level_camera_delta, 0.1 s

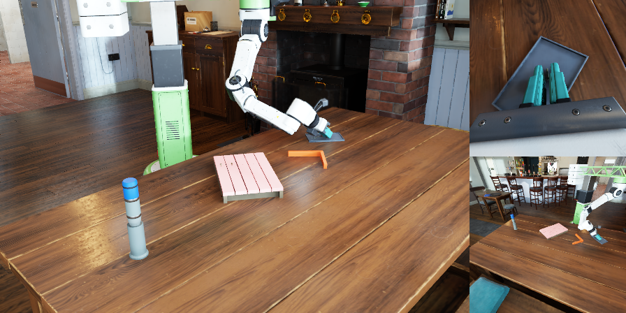R 370 602 1776, 60 61 51, 65 0 -76, 12. Base. Camera 625, -1 36 93, 100 3 0

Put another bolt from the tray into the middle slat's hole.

R500502500500500500500
